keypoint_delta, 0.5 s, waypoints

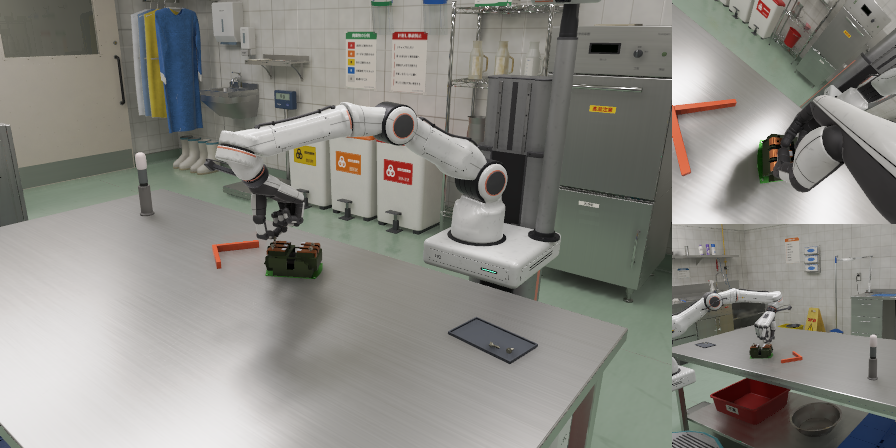R -162 514 1375, -1 100 -1, 60 1 80, 0, tips 24 54 154, 26 78 157, 9 61 101, -14 57 90, -30 56 82. Base. Camera 598, 0 33 95, 100 1 0

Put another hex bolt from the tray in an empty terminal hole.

R500505500499500500499500500t500501499i500499500m500501500r500500499l501500499 B500500500
